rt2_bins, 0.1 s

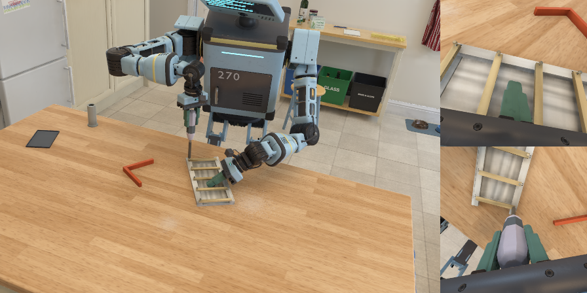R 373 -156 950, 0 0 -100, 74 -67 0, 33. L 522 -45 779, 27 -74 -61, -94 -34 0, 0. Base. Camera 1815 101 1665, -87 -8 -48, -14 99 8

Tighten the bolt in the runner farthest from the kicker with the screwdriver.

0 128 128 128 128 128 138 254 128 128 128 128 128 128 255 128 128 128
